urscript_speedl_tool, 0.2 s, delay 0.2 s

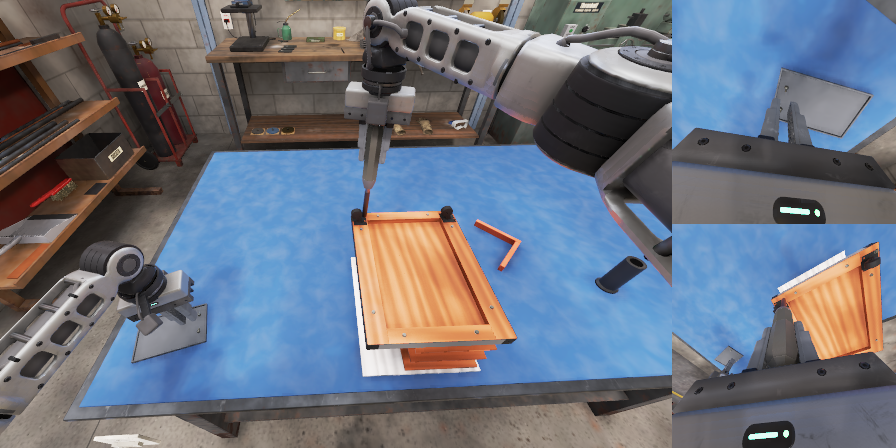R 71 270 462, -3 100 -2, 98 2 -21, 29. L -321 543 264, 13 99 5, -94 14 -32, 12. Base. Head 0 45. Camera 1365, 0 71 71, 100 0 0

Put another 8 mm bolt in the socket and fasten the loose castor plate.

speedl(in_tool([-0.006, 0.003, 0.000, 0.00, 0.00, 0.00]), a=5) # right
rq_move(255) # right
speedl(in_tool([0.000, 0.000, 0.000, 0.00, 0.00, 0.00]), a=5) # left
rq_move(226) # left
set_base([0.000, 0.000, 0.00])
set_head([0.00, 0.00])
